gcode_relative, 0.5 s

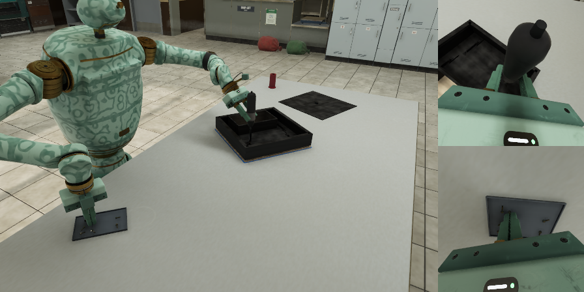R 434 -417 775, 0 0 -100, 43 90 0, 2. L 648 221 904, 74 -13 -66, -19 -98 -2, 35. Base. Camera 1088 -806 1407, -43 75 -50, 87 50 0

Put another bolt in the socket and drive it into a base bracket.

T1 G91 G1 X0.0 Y0.0 Z0.0 A0.0 B0.0 C0.0 S0.0
T2 G91 G1 X-0.1 Y1.7 Z-0.1 A0.0 B0.0 C0.0 S25.8
